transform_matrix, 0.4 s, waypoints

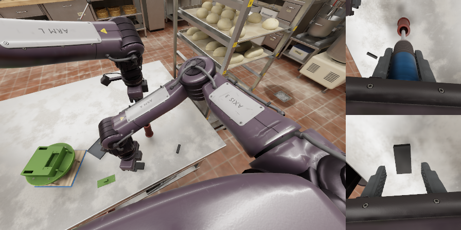R 353 85 62, 0 0 -100, 94 -34 0, 56. L 517 -5 264, 0 1 -100, 99 -11 0, 34. Base. Head -18 53. Camera 127 -22 677, 57 -19 -80, -31 -95 0
right matrix: 0.339 0.941 -0.003 0.353 0.941 -0.339 -0.003 0.085 -0.004 -0.002 -1.000 0.062; gripper: 0.056
left matrix: 0.113 0.994 0.000 0.517 0.994 -0.113 0.008 -0.005 0.008 -0.001 -1.000 0.264; gripper: 0.034
base: 0.000 0.000 0.000
head: -0.317 0.924

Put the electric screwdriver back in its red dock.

right matrix: 0.339 0.941 -0.004 0.353 0.941 -0.339 -0.003 0.085 -0.004 -0.003 -1.000 0.062
left matrix: 0.113 0.994 -0.002 0.517 0.993 -0.113 0.010 -0.005 0.010 -0.003 -1.000 0.258; gripper: 0.000
